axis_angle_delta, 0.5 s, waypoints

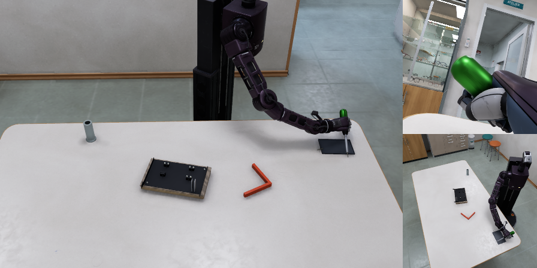R 608 18 49, 33 72 -61, 74 20 64, 0, tips 29 54 86, 17 31 58, 5 30 57, -7 26 54, -18 26 52. Base. Camera 819 -1646 1328, -39 64 -66, 85 53 1

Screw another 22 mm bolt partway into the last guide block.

position: 0.0 -0.1 -0.2; rotation: -0.80 0.44 0.41 0.2; thumb: -0.1 0.1 -0.2; index: 0.1 0.8 -1.2; middle: 0.0 1.0 -0.7; ring: -0.2 1.0 -0.8; little: 0.1 0.8 -1.2
base: 0.0 0.0 0.0
